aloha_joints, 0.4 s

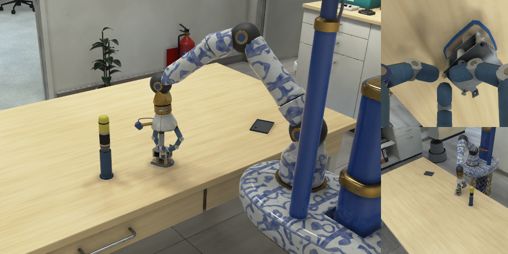R joints -9 41 24 93 -16 56 89, 483 219 59, -11 -2 -99, 63 -77 -6, 15, tips 0 -16 132, 13 7 132, -13 8 132. Torso joints 456. Base. Camera -750 1092 884, 71 -56 -43, -61 -79 3
[-0.163, 0.711, 0.422, 1.628, -0.284, 0.977, 1.560, 0.10, 0.000, -0.016, 0.132, 0.013, 0.007, 0.132, -0.013, 0.008, 0.132, 0.456, 0.000, 0.000, 0.000]

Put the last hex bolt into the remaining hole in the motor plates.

[-0.161, 0.707, 0.423, 1.628, -0.282, 0.982, 1.558, 0.13, 0.000, -0.018, 0.132, 0.015, 0.009, 0.132, -0.015, 0.009, 0.132, 0.456, 0.000, 0.000, 0.000]
